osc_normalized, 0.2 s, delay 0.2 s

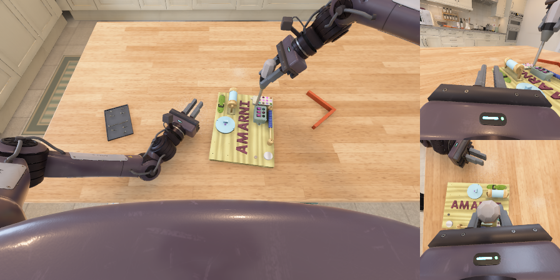R 581 -176 187, 0 58 -82, 100 0 0, 34. L 559 46 80, 87 -50 1, -50 -87 0, 16. Base. Head 0 62. Camera 121 -1 630, 47 0 -89, 0 -100 0

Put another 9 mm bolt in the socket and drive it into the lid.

[0.002, -0.002, -0.017, 0.000, 0.000, 0.000, 1.00, 0.000, 0.000, 0.000, 0.000, 0.000, 0.000, 0.71, 0.000, 0.000, 0.000, 0.000, 0.000]
